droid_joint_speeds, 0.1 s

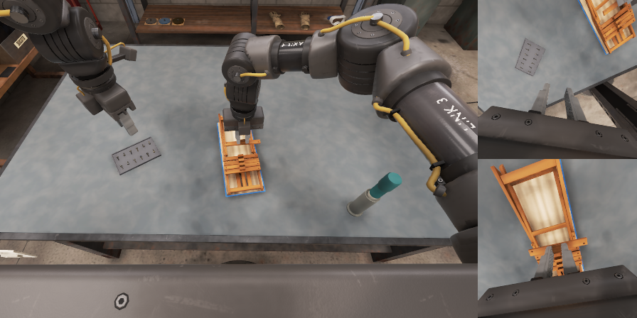R joints 90 -3 -112 71 -69 7 -20, 549 -12 92, 0 0 -100, 9 -100 0, 17. L joints 120 37 -117 121 -71 16 -51, 461 262 265, 0 0 -100, -67 -74 0, 30. Torso joints 742. Base. Head 0 58. Camera 118 2 663, 53 0 -85, 0 -100 0

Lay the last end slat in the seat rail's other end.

[-0.08, -0.11, -0.07, -0.15, 0.05, -0.01, -0.10, 0.91, 0.00, 0.04, 0.00, 0.02, 0.00, -0.01, -0.01, 0.73, 0.000, 0.000, 0.000, 0.00, 0.00, 0.00]
